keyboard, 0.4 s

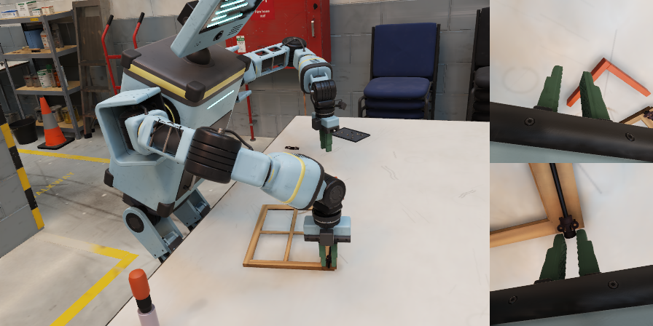R 133 718 912, 0 100 0, 98 0 -22, 15. L 220 642 1457, 0 100 0, 36 0 -93, 24. Base. Camera 755, -5 42 91, 99 11 0

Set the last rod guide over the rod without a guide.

R> a1 f8 e1 x5
